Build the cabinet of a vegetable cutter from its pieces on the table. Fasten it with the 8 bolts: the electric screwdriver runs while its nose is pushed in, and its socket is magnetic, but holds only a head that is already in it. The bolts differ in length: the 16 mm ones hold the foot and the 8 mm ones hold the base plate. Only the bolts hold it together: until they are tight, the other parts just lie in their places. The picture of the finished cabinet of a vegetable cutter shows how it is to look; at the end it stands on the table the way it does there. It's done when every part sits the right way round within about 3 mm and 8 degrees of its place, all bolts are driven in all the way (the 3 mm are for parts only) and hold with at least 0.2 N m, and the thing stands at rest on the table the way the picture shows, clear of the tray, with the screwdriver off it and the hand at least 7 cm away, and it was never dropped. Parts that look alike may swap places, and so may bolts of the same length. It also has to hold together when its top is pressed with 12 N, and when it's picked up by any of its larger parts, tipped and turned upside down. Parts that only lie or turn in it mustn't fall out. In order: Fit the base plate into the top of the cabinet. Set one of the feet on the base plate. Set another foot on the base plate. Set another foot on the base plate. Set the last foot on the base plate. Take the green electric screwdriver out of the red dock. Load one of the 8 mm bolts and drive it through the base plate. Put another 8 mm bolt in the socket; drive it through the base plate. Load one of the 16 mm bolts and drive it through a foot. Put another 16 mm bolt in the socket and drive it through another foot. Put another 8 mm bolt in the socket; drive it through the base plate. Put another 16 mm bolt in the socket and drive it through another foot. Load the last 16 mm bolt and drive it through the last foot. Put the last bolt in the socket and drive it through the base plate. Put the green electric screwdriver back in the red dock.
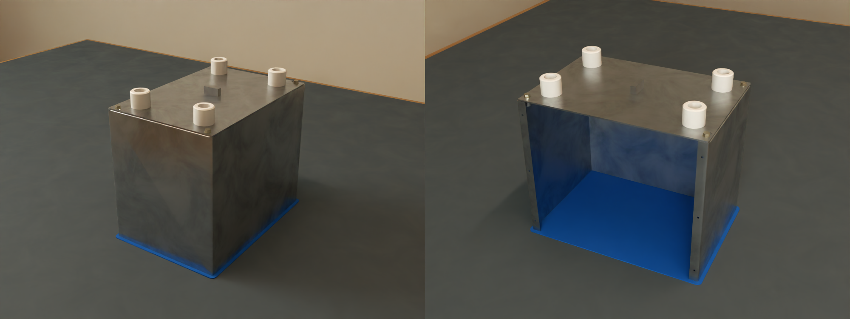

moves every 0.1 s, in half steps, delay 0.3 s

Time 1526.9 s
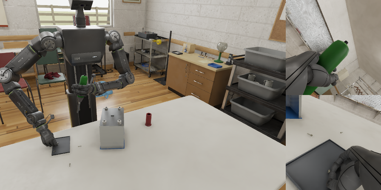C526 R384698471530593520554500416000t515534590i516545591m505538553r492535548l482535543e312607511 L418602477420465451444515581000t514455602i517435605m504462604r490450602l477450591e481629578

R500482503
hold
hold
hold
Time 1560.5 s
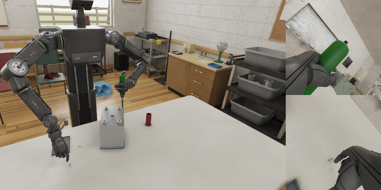C526 R407688441487598513569518430048t513498604i512580604m506537563r492534555l482533550e353582468 L469614511423490437437524574000t514455602i517436605m504462604r490450602l477450591e512603621

Lm501511494
hold
hold
Lm501510495
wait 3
Lm501511494
hold
hold
Lm501510495
Lt499474485
hold
Ll500501500
Lm501511494
hold
Lm501511495
Lm501510495
hold
hold
Lm501511494
hold
Lt500475486
Lm501510495
L500498503
L500496503l501501500
hold
L499494501m501511494
L496494501
hold
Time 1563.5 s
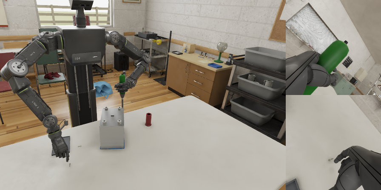C526 R407689440487598513569518430048t513498604i512580604m506537563r492534555l482533550e353582468 L469614511423490437437524574000t513455602i517436605m503462604r490450602l476450591e512603621

L496498501m501510495
hold
L499502501
L499502501
Lm501511494
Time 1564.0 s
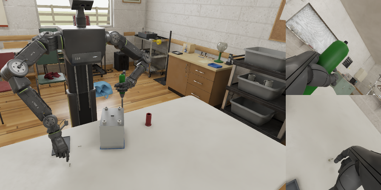C526 R407689440487598513569518430048t513498604i512580604m506537563r492534555l482533550e353582468 L468613511423489437437524574000t514455602i517436605m504462604r490450602l476450591e512603621

L497502503
Lm501510495
hold
L499500501
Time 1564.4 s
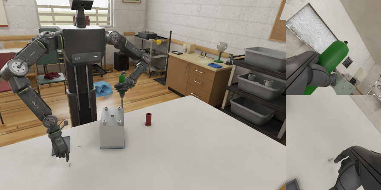C526 R407688441487598513569518430048t513498604i512580604m506537563r492534555l482533550e353582468 L468614511423490437437524574000t514455602i517436605m504462604r490450602l476450591e512603621

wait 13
Lt499474485
hold
hold
hold
hold
hold
hold
hold
hold
hold
hold
L499498501
L499496501
L500494500
L500494500
L500494500
L500494500
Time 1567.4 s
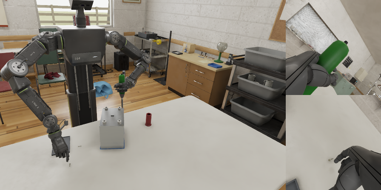C526 R407689441487598513569518430048t513498604i512580604m506537563r492534555l482533550e353582468 L468614511423490437437524574000t513455602i517436605m504462604r490450602l476450591e512603621

hold
L499498501
L500502503
L500504503
hold
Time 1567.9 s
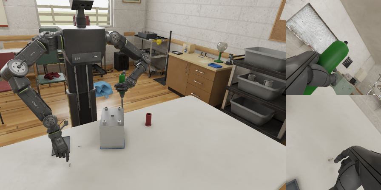C526 R407688440487598513569518430048t513498604i512580604m506537563r492534555l482533550e353582468 L468613511423489437437524574000t513455602i517436605m504462604r490450602l476450591e512603621

L497502503
hold
hold
hold
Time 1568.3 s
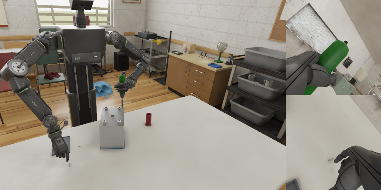C526 R407688441487598513569518430048t513498604i512580604m506537563r492534555l482533550e353582468 L468614511423489437437524574000t513455602i517436605m504462604r490450602l476450591e512603621

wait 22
L499498501
L499496501
L499494501
L499494501
L499492501
hold
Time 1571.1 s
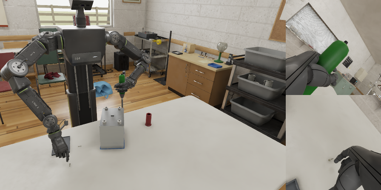C526 R407689440487598513569518430048t513498604i512580604m506537563r492534555l482533550e353582468 L468614511423490437437524574000t513455602i517436605m504462604r490450602l476450591e512603621

hold
L499498504500500500500
L499502504
L499504504
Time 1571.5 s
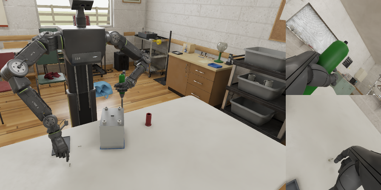C526 R407689440487598513569518430048t513498604i512580604m506537563r492534555l482533550e353582468 L468613511423489437437524574000t513455602i517436605m504462604r490450602l476450591e512603621

L499504501
hold
hold
hold
hold
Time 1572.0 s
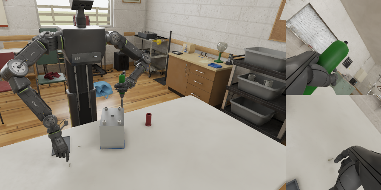C526 R407689440487598513569518430048t513498604i512580604m506537563r492534555l482533550e353582468 L468614511423489437437524574000t513455602i517436605m504462604r490450602l476450591e512604621

hold
L500500503
hold
hold
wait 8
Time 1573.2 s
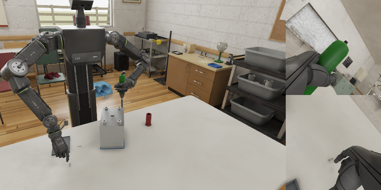C526 R407689440487598513569518430048t513498604i512580604m506537563r492534555l482533550e353582468 L468614511423490437437524574000t513455602i517436605m504462604r490450602l476450591e512603621

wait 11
L500498503
L500496503
L500494503
hold
L501494501
hold
L500498503
hold
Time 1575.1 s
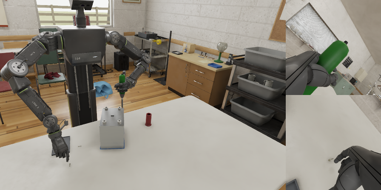C526 R407689440487598513569518430048t513498604i512580604m506537563r492534555l482533550e353582468 L469613511423489437437524574000t513455602i517436605m504462604r490450602l476450591e512603621

L499502501
L499502501
hold
L499500501
hold
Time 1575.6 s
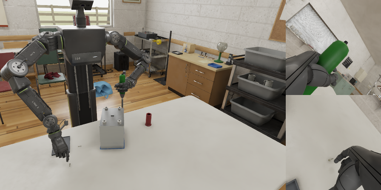C526 R407689440487598513569518430048t513498604i512580604m506537563r492534555l482533550e353582468 L469613511423489437437524574000t513455602i517436605m504462604r490450602l476450591e512603621

hold
hold
hold
hold
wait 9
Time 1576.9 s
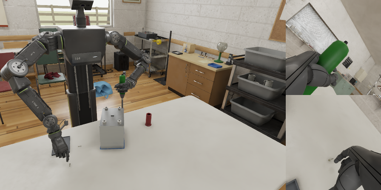C526 R407689440487598513569518430048t513498604i512580604m506537563r492534555l482533550e353582468 L469614511423489437437524574000t513455602i517436605m504462604r490450602l476450591e512603621

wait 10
L497500503
L497502503t500475486
L497504503
L500506503
L500506503
L501510504
L500510503
